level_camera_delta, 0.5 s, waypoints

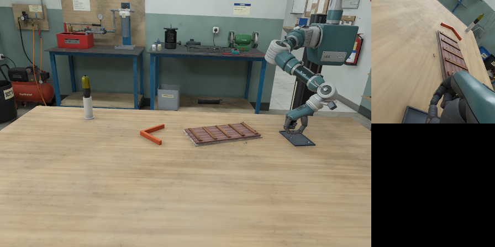R 480 489 1096, -6 100 -3, -100 -6 4, 0, tips 18 39 106, 19 52 108, 7 43 70, -10 41 62, -22 40 57. Base. Camera 527, 2 38 92, 100 -4 0

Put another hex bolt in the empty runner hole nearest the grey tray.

R451479521524439505501t500501499i500499500m500500501r500500500l501500501 B500500500
